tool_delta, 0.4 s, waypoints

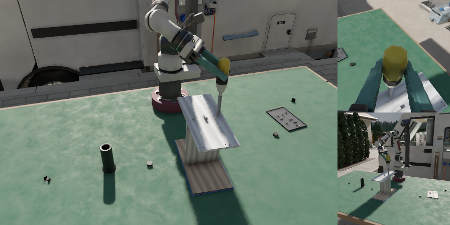R 162 392 745, 80 53 -29, -34 0 -94, 33. Camera 745, 0 58 81, 100 0 0

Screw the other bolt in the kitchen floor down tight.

R498501499500500500468
